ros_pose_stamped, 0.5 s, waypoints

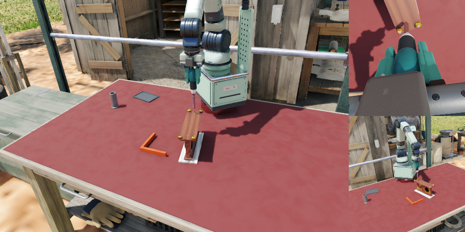R 231 231 297, 0 0 -100, 79 -61 0, 34. Camera 602 1270 760, -22 -84 -50, -95 29 -7
pose: {position: {x: 0.2305, y: 0.2307, z: 0.2968}, orientation: {x: 0.898, y: 0.439, z: -0.001, w: 0.000}}
gripper: {position: 0.0341}

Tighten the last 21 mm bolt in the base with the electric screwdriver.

pose: {position: {x: 0.2275, y: 0.2258, z: 0.2805}, orientation: {x: 0.898, y: 0.440, z: -0.001, w: 0.000}}
gripper: {position: 0.0241}
